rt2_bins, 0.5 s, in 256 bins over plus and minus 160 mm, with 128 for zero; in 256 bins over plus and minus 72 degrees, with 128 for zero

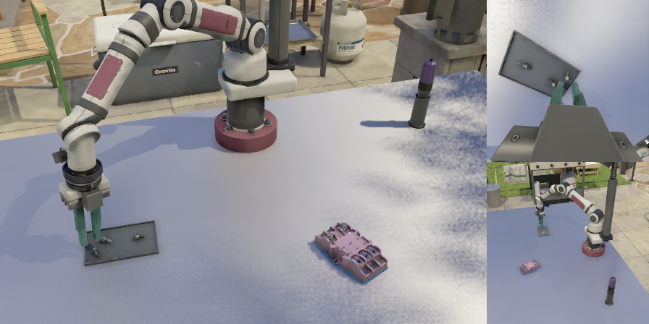R 330 -417 43, 2 -11 -99, 42 -90 11, 17. Camera 1089 -298 744, -78 21 -59, 27 96 -1

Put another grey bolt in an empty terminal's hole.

0 129 128 123 128 129 126 200
